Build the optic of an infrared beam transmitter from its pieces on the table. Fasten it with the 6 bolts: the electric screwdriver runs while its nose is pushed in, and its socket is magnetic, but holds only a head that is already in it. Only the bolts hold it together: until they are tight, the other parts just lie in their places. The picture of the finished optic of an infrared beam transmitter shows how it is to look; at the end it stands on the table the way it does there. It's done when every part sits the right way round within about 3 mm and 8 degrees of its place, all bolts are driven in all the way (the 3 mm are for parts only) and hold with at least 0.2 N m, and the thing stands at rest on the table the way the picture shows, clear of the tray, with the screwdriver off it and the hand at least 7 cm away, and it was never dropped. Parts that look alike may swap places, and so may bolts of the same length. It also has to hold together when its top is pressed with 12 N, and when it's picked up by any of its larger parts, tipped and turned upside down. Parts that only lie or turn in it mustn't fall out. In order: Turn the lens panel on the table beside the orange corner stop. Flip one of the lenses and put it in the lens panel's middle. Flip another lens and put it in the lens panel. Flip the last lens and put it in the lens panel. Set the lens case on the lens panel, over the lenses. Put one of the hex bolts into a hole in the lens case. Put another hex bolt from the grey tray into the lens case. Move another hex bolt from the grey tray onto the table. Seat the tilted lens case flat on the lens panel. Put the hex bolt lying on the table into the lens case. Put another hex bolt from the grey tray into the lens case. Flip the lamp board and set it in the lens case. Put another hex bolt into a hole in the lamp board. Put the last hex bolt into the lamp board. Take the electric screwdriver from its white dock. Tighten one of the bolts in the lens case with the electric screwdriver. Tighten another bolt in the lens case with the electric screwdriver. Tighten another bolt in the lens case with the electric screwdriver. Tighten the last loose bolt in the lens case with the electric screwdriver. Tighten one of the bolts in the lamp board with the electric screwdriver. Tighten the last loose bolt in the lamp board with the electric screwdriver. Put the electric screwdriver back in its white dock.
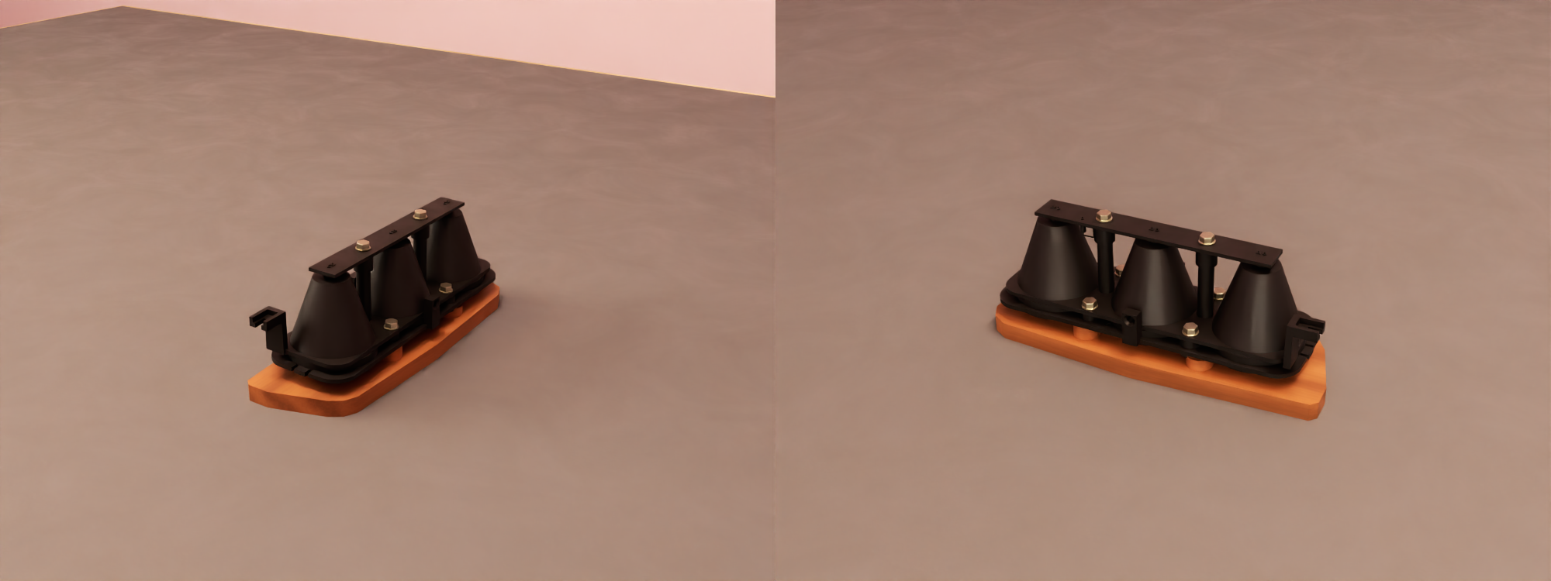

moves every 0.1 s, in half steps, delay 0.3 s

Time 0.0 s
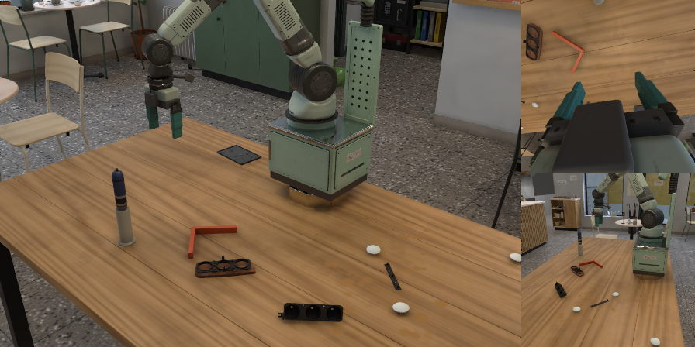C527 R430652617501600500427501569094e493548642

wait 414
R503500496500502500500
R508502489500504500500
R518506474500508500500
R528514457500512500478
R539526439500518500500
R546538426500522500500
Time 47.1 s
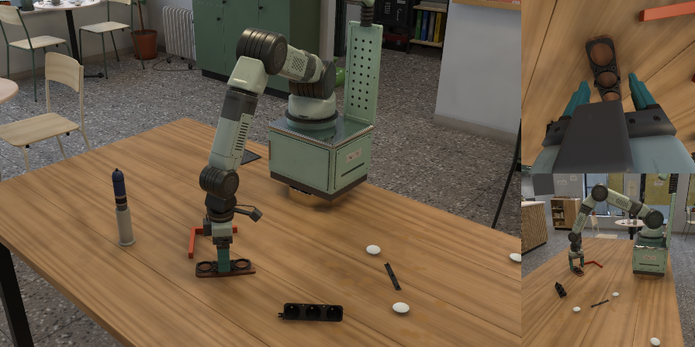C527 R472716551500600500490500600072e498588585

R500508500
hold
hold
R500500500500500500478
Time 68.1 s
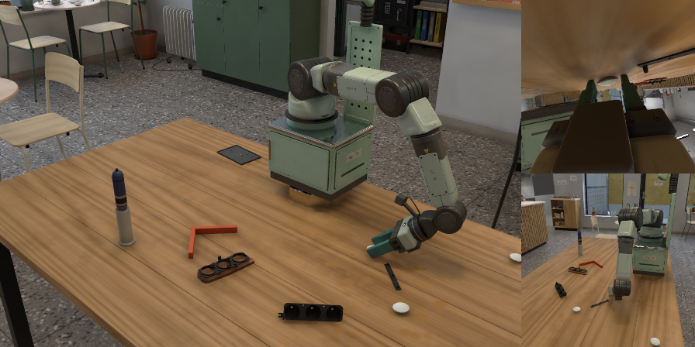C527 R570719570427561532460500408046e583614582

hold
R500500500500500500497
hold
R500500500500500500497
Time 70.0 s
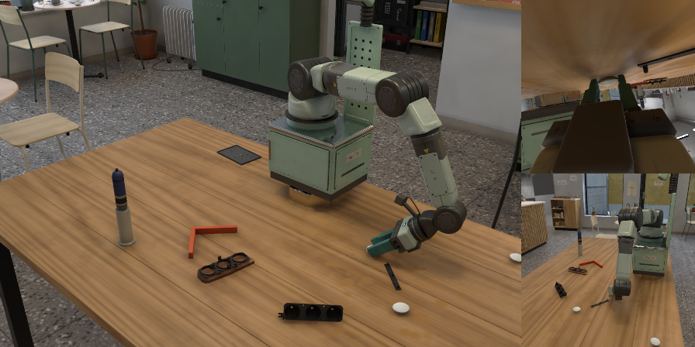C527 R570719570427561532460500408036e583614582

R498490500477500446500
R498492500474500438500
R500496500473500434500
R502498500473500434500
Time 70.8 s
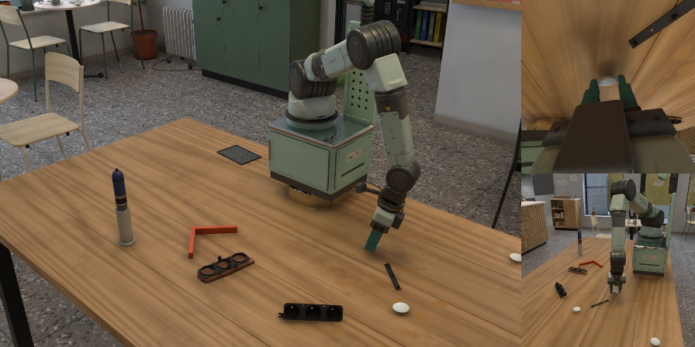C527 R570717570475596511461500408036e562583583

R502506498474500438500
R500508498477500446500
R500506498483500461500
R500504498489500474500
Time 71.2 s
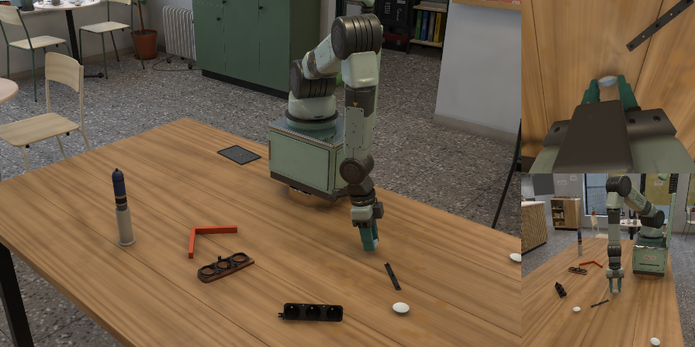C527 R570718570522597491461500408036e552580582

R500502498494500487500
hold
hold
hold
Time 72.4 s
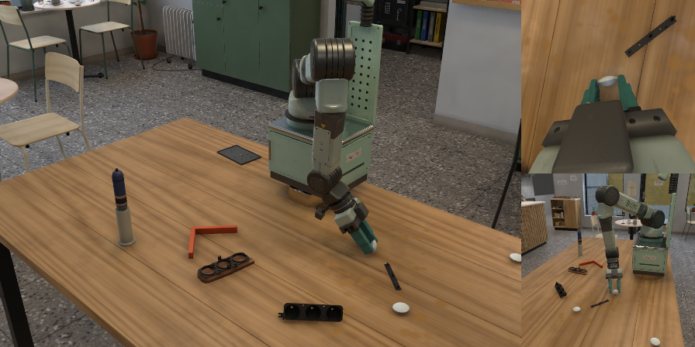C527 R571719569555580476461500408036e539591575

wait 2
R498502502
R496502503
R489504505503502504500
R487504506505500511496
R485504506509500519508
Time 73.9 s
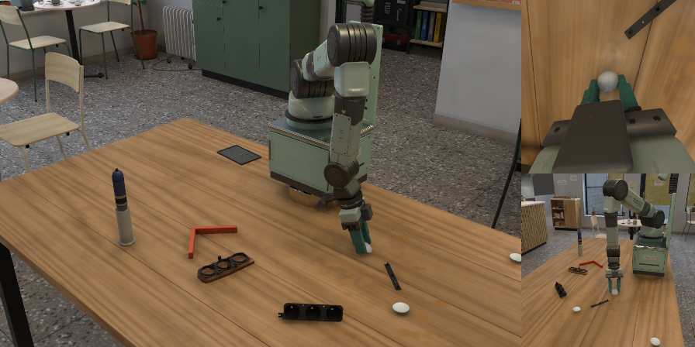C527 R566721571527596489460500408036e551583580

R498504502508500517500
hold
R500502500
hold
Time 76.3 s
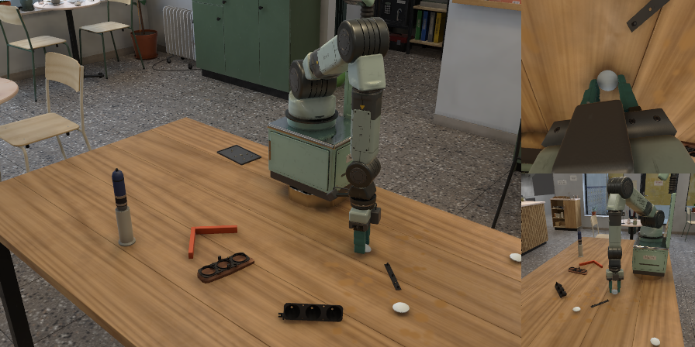C527 R564721572505600498460500408036e557581583

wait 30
R500498500
R498492498
R492482487500502500500
R481472475
R467466459500506500500
R453464445502510500500
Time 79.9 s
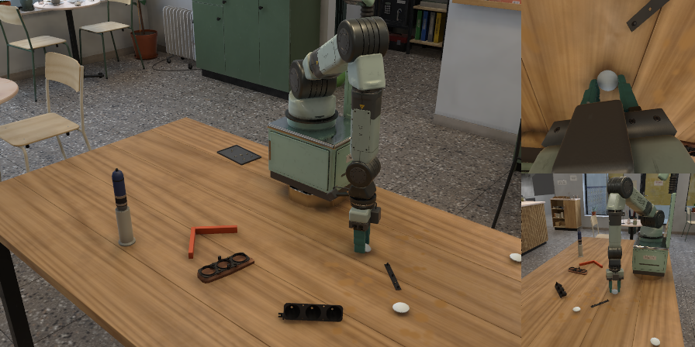C527 R564720572505600498460500408036e557581583

R438466433502512500500
R427472428502512502500
R421478429500514502500
R414482434500516500500
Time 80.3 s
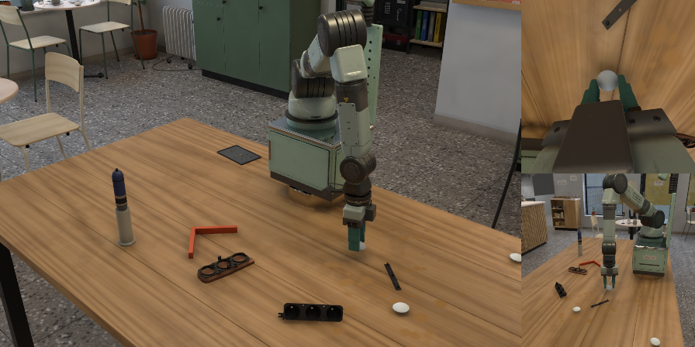C527 R558714564504600499456501410036e542577583

R407486441500516500500
R406488451502516502500
R399490458502518502500
R393492467502518502500
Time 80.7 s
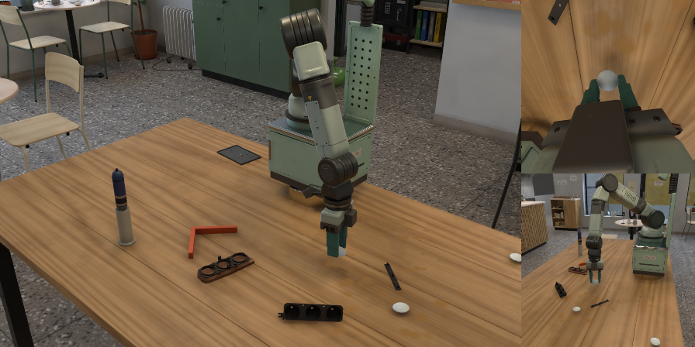C527 R542709550503600499447501415036e520578583

R390496481500518502500
R388498491500518502500
R390502505500516502500
R389504515502516502500
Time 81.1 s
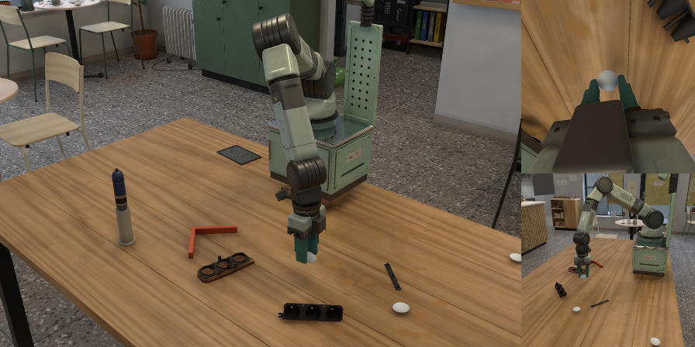C527 R522707541503600500437502422036e505581586

R390506525500516502500
R395510532500516502500
R402514535500514502500
R413520535502512502500
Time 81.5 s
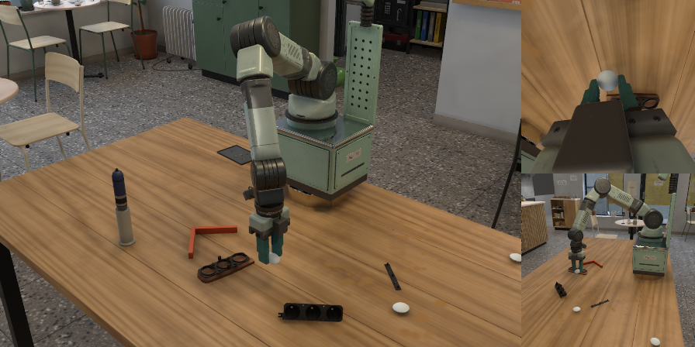C527 R499707542501600500428501430036e493583591

R431522531502508502500
R448522527500506502500
R468516516500504500500
R483512510500504500500
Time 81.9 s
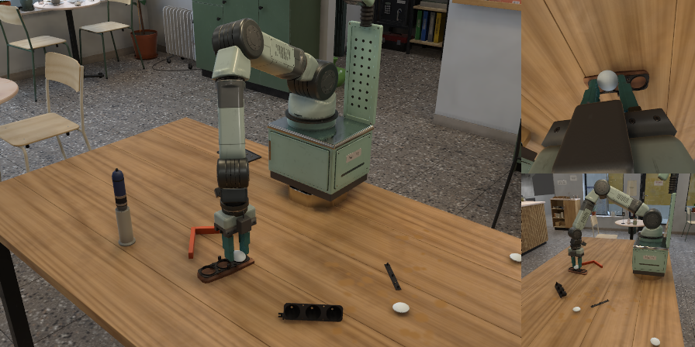C527 R480709548501600500422500437036e483585597

R496506503
hold
hold
hold
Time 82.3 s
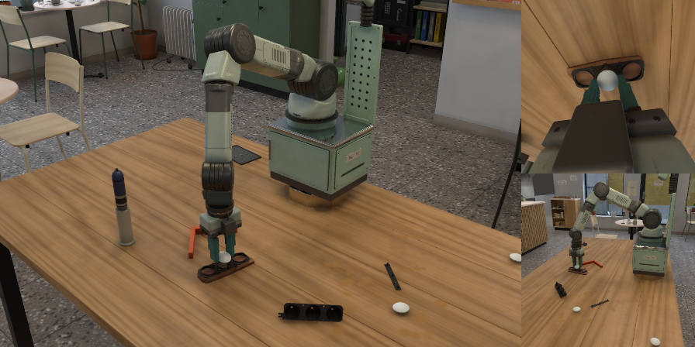C527 R471713552500600501420501440036e478588599

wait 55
R500504500
R500510498498500498500
R500514498
R500514500498500498500
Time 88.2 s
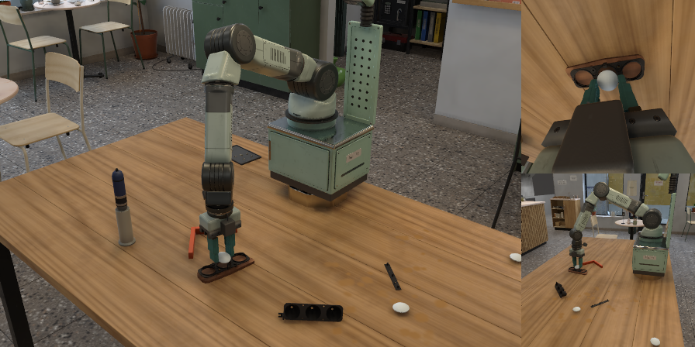C527 R471713553500600500419500441036e478588599

R502512500
R502508500
R502504498498500500500
R503502496496500497500
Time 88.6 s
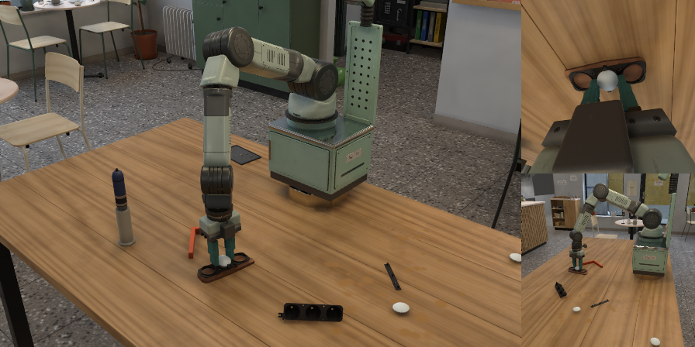C527 R471716552501600499419501441036e477590599

R503502496493500495500
R503502496491500493500
R502502498493500495500
R502502498
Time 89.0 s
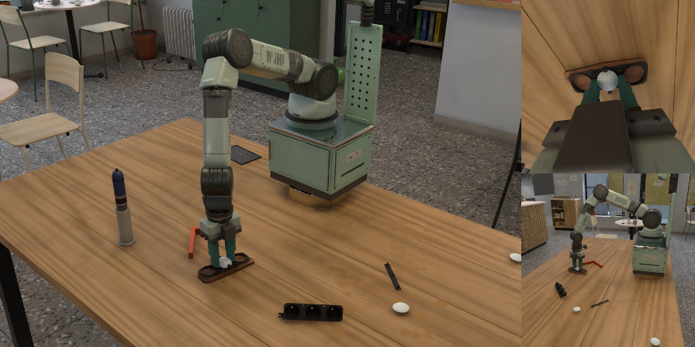C527 R471717552502600498419500441036e477591599

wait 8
R502500498
R502500498500500498514
R502500498500500498505
R500500500
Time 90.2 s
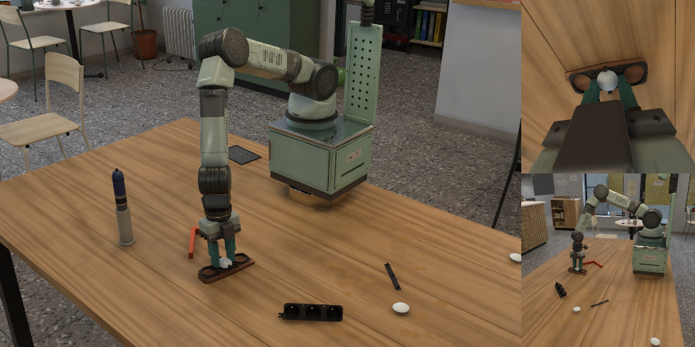C527 R471717552505600494419500441036e474591601

hold
hold
hold
hold
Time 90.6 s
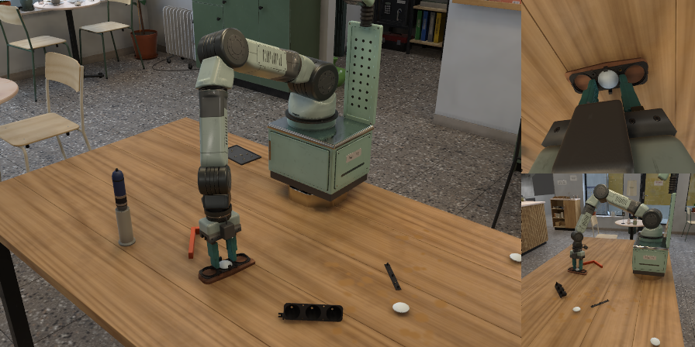C527 R472717552506600494419501441041e474591601

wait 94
R500496500
R500490500
R502478498500502500500
R508466497500506500500
R521454493498518498500
R538446489499530496500
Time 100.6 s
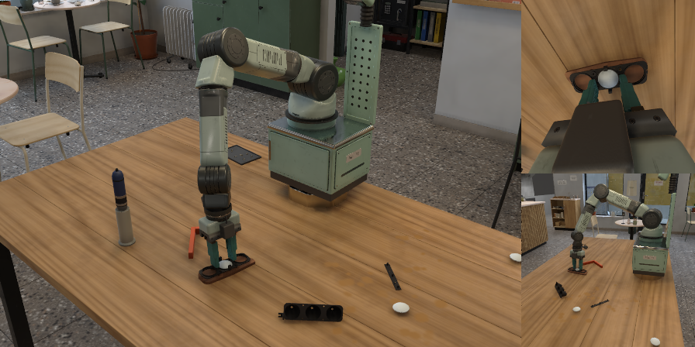C527 R472716552506600494419501441041e474591602

R557446481499546492500
R576448474501562490505
R587458469501572490500
R591468466503576490500
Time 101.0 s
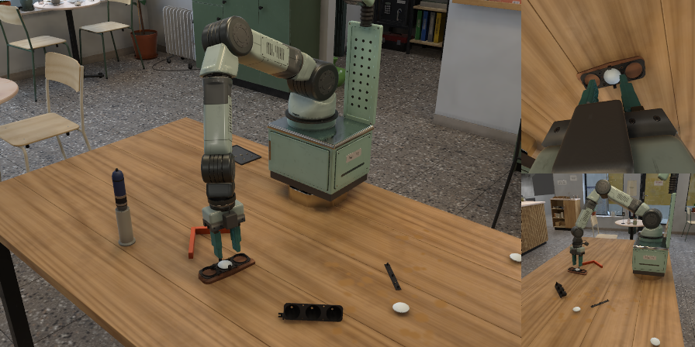C527 R476707550506600492413501451041e478583603

R593476466505578491500
R594482464505578491500
R598488465505578491500
R598492465508580489500
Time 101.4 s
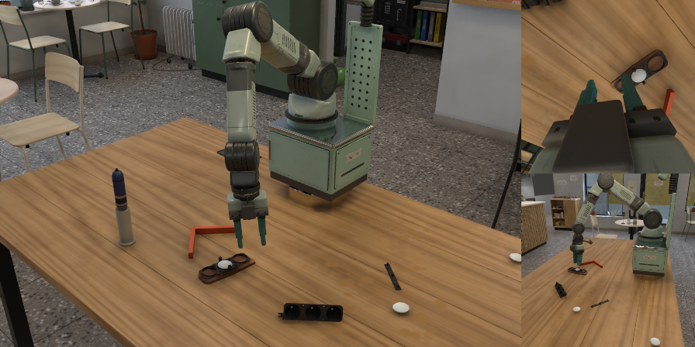C527 R493698544508599490400508498046e492574598

R596494462506578489500
R594496460504578488500
R592498462504578486500
R592500462502578484500
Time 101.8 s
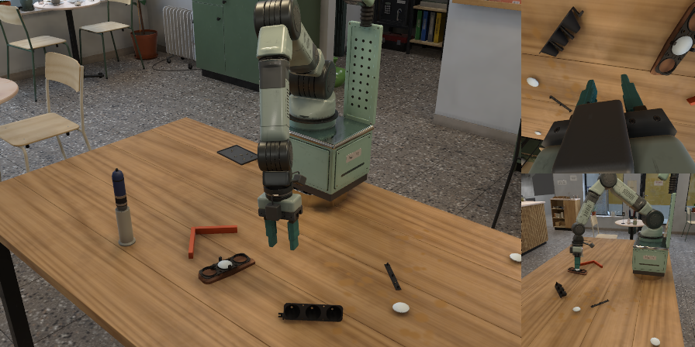C527 R512696537509599489415513551046e510571591

R592504462499576480500
R592508462497574475500
R588510463494572471500
R586512463492572467500
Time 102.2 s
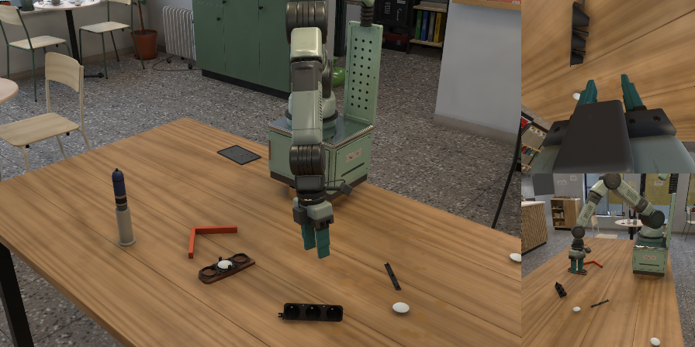C527 R529695530511599487451516586046e527572586

R579516466491568462500
R579520466490564456500
R575524470486558452500
R572530471485556448500e336618476
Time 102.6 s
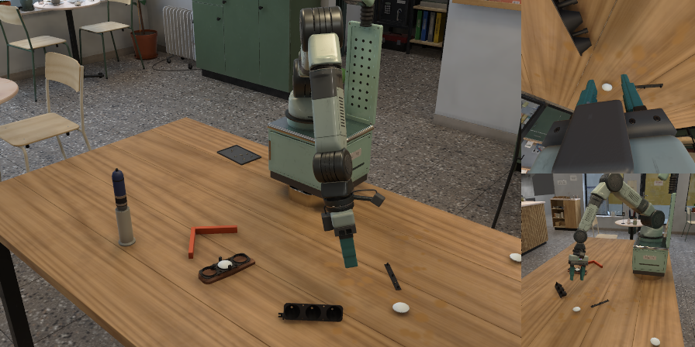C527 R550697521520595475512523597046e533575583

R562532472483548447500
R556534471483542445500
R542532475484532453500
R529530482486522466500
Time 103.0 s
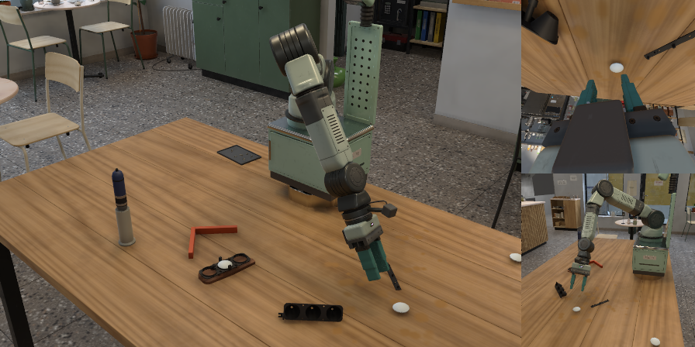C527 R564702516533585459553519582046e513589578

R516526488489512478500
R507516493493506489500
hold
R500502500
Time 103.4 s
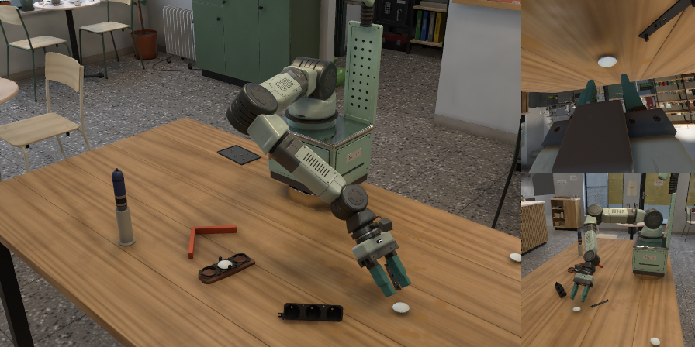C527 R576710511546566440579502562046e490626579

hold
hold
hold
hold
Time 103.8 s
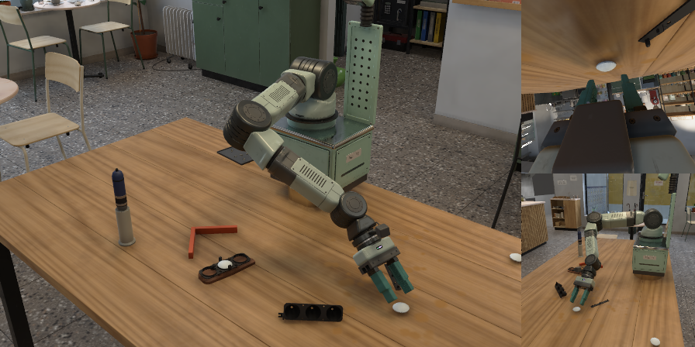C527 R577712510547562437580500560046e488634580

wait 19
R500502498
R502506498
R502510498
R503514496
R503518494
R504520497
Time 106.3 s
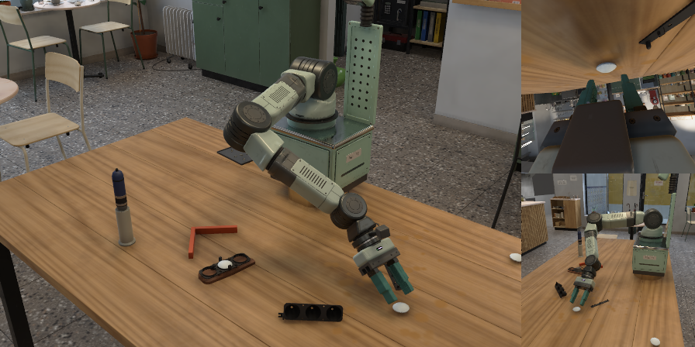C527 R577713510547562437580500560046e488634580

R504520497
R504518497
R503512496
R502508498
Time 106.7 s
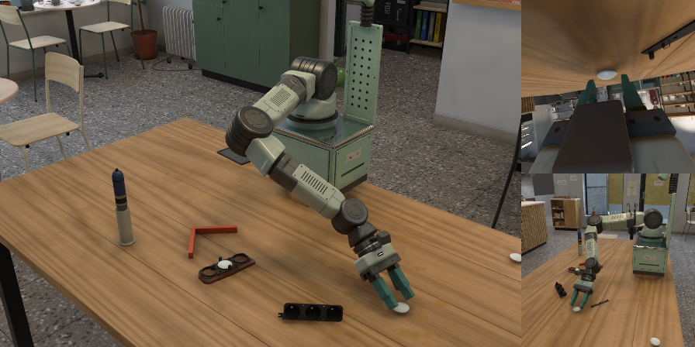C527 R578716509547562437580500560046e489637580

R500504498
hold
hold
R500498500500500500497
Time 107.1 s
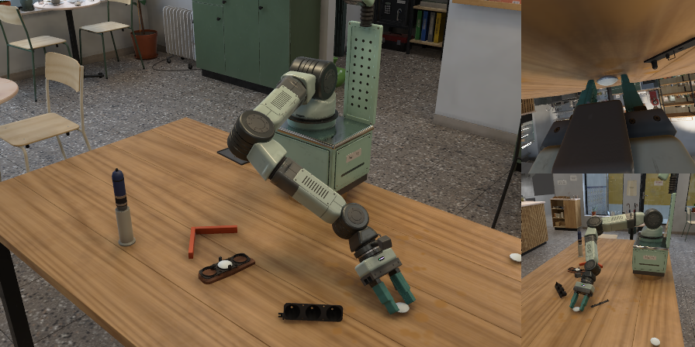C527 R578719508547562437580500560046e490640580

R500498500500500500496
R500500500500500500508
R500500500500500500497
hold
R500500500500500500497
